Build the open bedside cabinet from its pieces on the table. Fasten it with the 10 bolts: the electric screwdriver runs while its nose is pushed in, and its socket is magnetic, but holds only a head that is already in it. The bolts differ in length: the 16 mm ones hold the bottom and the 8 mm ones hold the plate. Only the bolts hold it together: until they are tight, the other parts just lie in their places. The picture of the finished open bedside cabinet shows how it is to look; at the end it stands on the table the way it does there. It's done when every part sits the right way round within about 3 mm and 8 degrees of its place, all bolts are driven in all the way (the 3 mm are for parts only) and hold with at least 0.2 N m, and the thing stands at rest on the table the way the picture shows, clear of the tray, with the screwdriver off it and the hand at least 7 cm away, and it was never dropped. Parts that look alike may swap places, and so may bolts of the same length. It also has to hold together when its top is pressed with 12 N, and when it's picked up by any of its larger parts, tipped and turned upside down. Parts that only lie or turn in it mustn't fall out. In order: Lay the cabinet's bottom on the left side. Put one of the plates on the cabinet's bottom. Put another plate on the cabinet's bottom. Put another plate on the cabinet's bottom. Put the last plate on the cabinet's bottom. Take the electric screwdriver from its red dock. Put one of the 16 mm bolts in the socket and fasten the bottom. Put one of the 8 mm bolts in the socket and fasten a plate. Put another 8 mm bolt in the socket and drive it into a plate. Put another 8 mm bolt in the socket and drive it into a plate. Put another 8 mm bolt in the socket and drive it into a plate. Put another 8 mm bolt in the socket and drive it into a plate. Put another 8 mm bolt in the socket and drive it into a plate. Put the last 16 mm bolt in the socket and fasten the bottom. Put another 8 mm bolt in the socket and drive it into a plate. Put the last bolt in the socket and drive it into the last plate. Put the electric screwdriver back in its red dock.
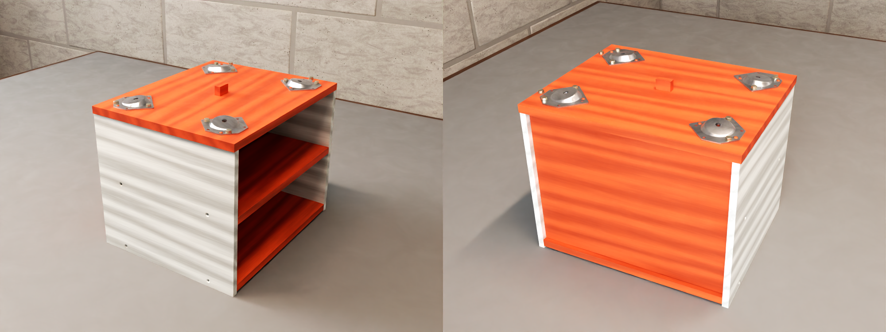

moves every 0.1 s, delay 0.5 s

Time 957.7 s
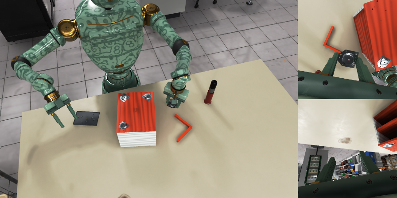C555 R398733378538572442569519570062e326714459 L531738409495600503412494547046e540706479

R470498507505507512500
R481499505504504508500
R492499503
hold
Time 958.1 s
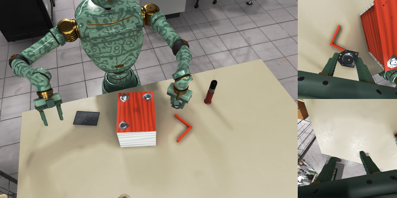C555 R379732380502584445574536557062e326709457 L534739408498600503413497548046e540706479

R500500501
hold
hold
B500500497
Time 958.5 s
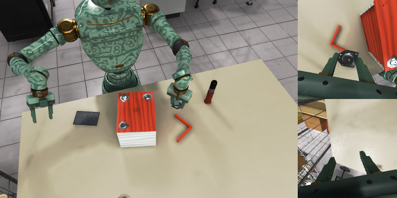C555 R370731382488585449573542554062e326707457 L534739408498600503413497548046e540706479

B499499485
B499499467
B498499452
B498498445
B498498445
